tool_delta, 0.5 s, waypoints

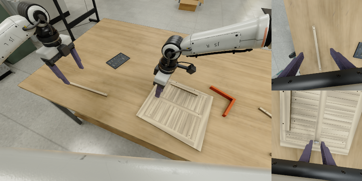R 120 478 324, -1 100 0, -51 0 -86, 30. L -307 407 387, 3 100 -1, 35 0 94, 100. Base. Head 4 55. Camera 531, 0 82 57, 100 0 0

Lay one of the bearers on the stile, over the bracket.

R500500500500500500500 L478500576499463500434 B500500500 E499500
